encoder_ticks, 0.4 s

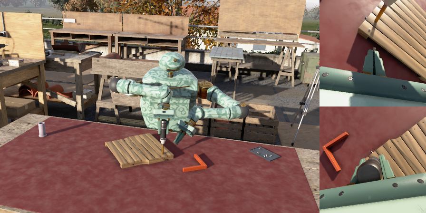R joints 129 20 -99 95 -122 96 -134, 613 -55 162, 39 0 -92, 0 -100 0, 32. L joints 95 42 -86 126 71 -63 -110, 524 27 61, 41 -57 -72, -67 -72 19, 2. Torso joints 149. Base. Camera 2092 -129 826, -94 3 -33, 2 100 3
3512,2278,919,3128,655,3144,523,32,3129,2525,1070,3485,2855,1327,800,2,149,0,0,2048

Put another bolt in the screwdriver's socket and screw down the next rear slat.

3507,2277,917,3127,656,3142,524,0,3085,2398,1056,3431,2674,1353,733,0,149,0,0,2048
